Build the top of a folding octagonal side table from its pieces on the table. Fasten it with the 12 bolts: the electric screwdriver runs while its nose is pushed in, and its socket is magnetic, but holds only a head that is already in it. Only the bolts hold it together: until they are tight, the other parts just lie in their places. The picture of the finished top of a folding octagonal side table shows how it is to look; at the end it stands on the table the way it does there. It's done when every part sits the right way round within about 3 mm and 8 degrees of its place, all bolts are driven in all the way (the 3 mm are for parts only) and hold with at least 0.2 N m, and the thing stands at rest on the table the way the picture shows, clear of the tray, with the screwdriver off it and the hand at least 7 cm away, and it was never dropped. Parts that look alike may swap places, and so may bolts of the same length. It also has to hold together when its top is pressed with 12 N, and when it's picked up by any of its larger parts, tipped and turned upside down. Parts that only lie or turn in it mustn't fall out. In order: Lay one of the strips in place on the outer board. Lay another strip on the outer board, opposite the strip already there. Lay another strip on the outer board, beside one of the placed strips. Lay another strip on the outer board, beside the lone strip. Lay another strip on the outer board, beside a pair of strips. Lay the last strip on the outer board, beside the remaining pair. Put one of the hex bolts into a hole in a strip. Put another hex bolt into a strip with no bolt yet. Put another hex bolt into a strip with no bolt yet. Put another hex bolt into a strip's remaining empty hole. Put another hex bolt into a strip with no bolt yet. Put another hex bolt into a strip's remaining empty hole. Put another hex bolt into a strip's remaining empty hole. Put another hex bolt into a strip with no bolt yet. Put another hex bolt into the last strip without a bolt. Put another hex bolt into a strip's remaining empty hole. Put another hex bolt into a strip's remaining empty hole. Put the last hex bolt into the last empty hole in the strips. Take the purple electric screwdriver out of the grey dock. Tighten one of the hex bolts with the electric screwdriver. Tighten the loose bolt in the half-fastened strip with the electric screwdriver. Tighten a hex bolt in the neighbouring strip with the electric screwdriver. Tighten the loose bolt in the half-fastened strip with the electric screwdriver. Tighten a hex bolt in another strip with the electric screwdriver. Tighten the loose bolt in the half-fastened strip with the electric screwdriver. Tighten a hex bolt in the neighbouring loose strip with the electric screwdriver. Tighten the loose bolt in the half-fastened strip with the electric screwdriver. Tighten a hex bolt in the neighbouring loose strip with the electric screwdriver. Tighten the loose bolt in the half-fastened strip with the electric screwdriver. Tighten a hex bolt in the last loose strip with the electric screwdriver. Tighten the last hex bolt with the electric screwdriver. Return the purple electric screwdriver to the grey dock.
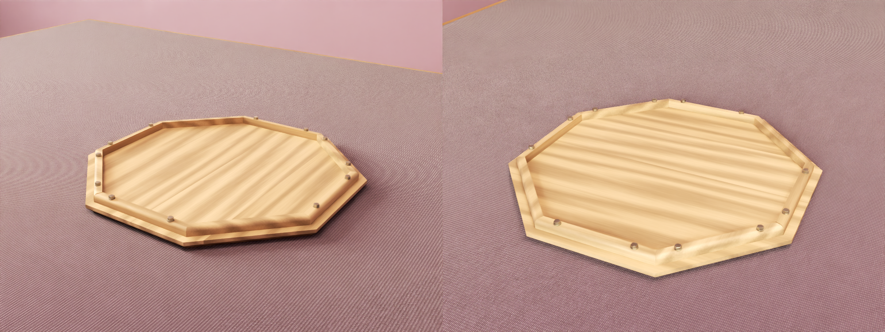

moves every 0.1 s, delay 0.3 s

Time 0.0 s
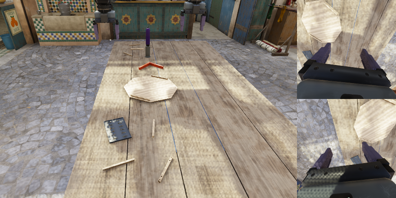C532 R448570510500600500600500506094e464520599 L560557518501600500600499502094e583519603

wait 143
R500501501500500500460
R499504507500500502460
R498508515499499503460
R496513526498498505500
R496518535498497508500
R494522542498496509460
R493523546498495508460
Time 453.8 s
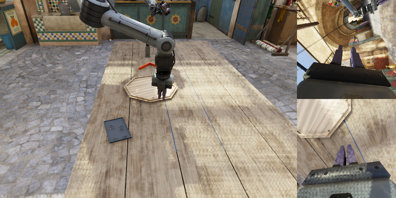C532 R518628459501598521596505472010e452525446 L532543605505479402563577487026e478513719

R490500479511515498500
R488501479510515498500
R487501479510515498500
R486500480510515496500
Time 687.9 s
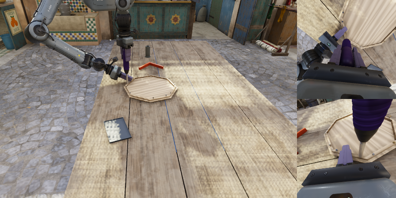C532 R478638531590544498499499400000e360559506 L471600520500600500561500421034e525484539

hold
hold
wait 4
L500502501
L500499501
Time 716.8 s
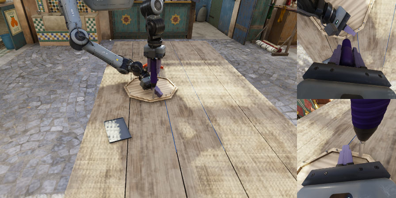C532 R521638480562544436428500430000e407572520 L511600479500600499592500462034e534494540

hold
hold
L500504501
hold
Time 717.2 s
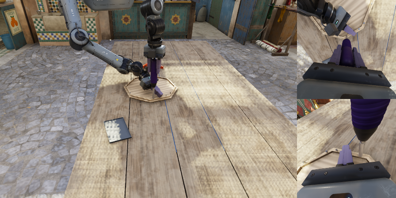C532 R521638480562545436428500430000e407572520 L511600479500600499593500462034e534494540

hold
hold
L499504501
hold
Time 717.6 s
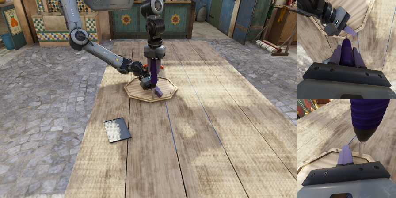C532 R521638480562544436428500430000e407572520 L511600479500600499592500462034e534494541

L499504501
hold
hold
hold
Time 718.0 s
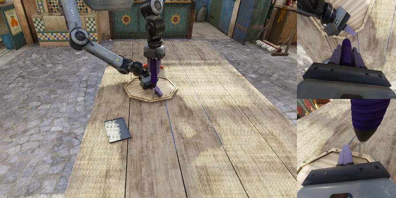C532 R521638480562544436428500430000e407572520 L511600479500600499592500462034e534494540

hold
L500505501
hold
hold
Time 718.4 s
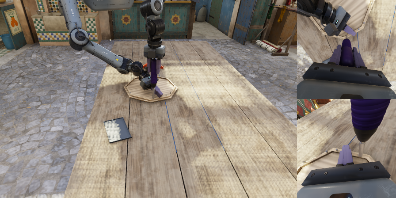C532 R521638480562544436428500430000e407572520 L511600479500600499592499462034e534494540

hold
hold
L499505501
hold
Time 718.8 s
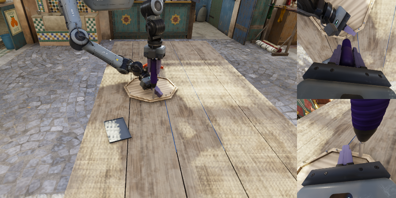C532 R521638480562544436428500430000e407572520 L511600479500600499592500462034e534494540

L500506501
hold
hold
L499506502
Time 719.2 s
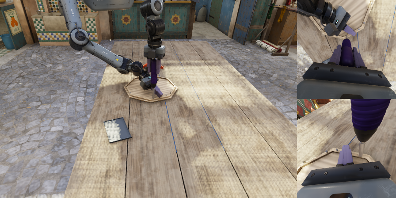C532 R521638480562544436428500430000e407572520 L511600479500600499592500462034e533494540

hold
hold
hold
hold
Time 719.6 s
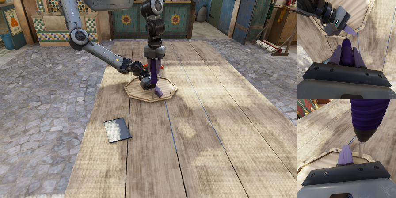C532 R521638480562544436428500430000e407572520 L511600479500600499592500462034e534495540

hold
hold
hold
hold
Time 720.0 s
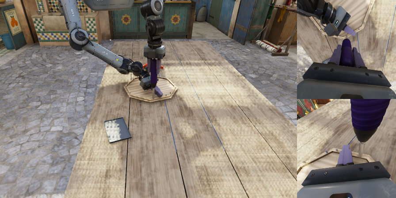C532 R521638480562544436428500430000e408572520 L511600479500600499592500462034e534495540

hold
hold
hold
hold
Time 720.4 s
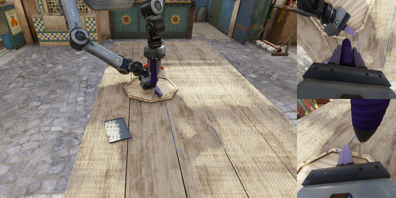C532 R521638480562544436428500430000e408572520 L511600479500600499592500462034e534495540

hold
hold
hold
L499505501
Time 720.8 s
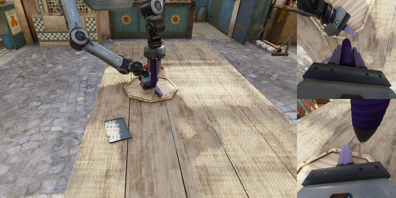C532 R521638480562544436428500430000e408572520 L511600479500600499592500462034e534495540

L499504501
L499501501
L499496501
L499493501
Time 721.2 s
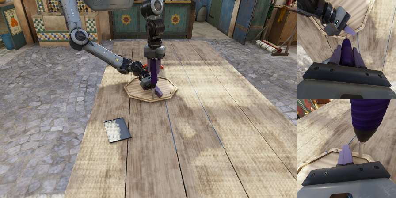C532 R521638480562544436428500430000e408572520 L511600479500600499592500462034e533495540

L499491500
L500487499
L501488499e498490501
L502485498
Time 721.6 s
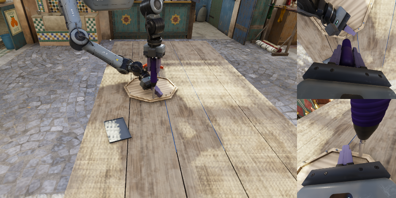C532 R521638480562544436428500430000e408572520 L510598479501600498592499462034e534494541

L506478493500499500500
L512471486500497500500
L518466479500495500500
L522468479500494500500
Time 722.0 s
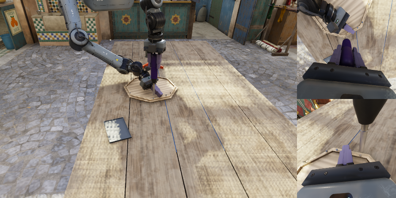C532 R521638480562544436428500430000e407572519 L511592478500600499592499462034e534490541

L526478487500492500500
L527493500500490499500
R498506502 L523509516500490499500e522499510
L515521526500491500500
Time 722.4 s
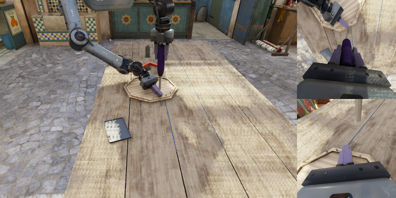C532 R521638480562545436428500430000e407572519 L520578470500600499595500469034e531485541

L509530528500494501500
L504531524501496501500
L501522517
R497505501 L500512510500499500500
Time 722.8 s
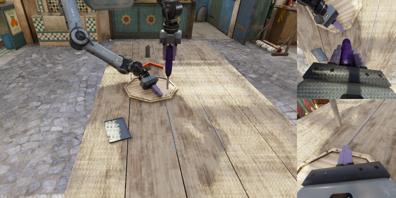C532 R521638480562544436428500430000e408571520 L529584478501600499599499484034e539485545

L500506505
L500502503
L500500501
hold
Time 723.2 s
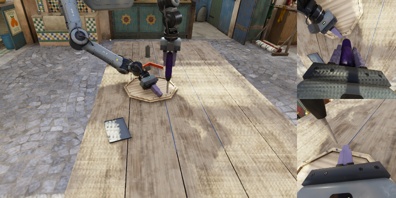C532 R521638480562544436428500430000e407572520 L530593484500600499599500487034e546490548

hold
hold
hold
hold
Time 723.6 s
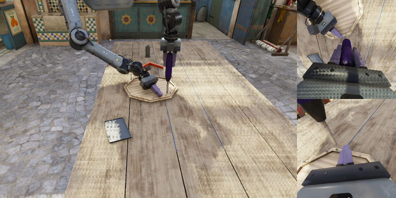C532 R521638480562544436428500430000e407572520 L530593484500600499599500487034e547491549

hold
hold
hold
hold
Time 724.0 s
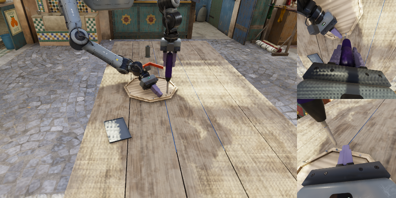C532 R521638480562545436428500430000e407572520 L530593484500600499599500486034e547491549

hold
hold
hold
L499501502
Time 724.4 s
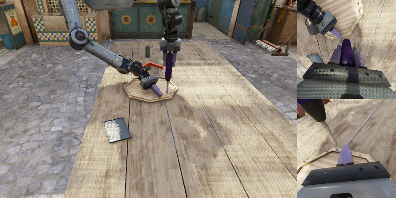C532 R521638480562545436428500430000e407572520 L530593484500600499599500486034e547491549

L499503504
L499504504
L498503504
L498503504
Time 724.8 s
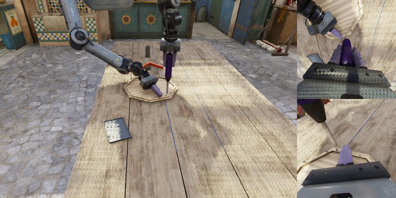C532 R521638480562545436428500430000e407572520 L529594485500600499599500486034e547491549

L499504503e499499500
L499504501
L499502501
L499501500
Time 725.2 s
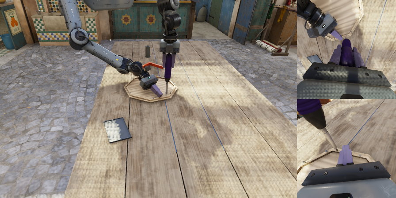C532 R521638480562544436428500430000e407572520 L529596486500600499599500487034e548492549

L500502501
hold
L499503501
L499504501
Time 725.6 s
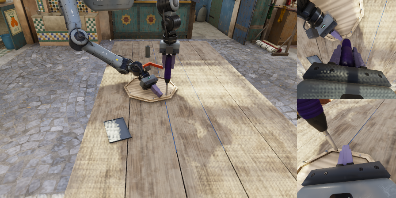C532 R521638480562544436428500430000e407572519 L529597486500600499599500487034e547492549

hold
L499503501
hold
hold
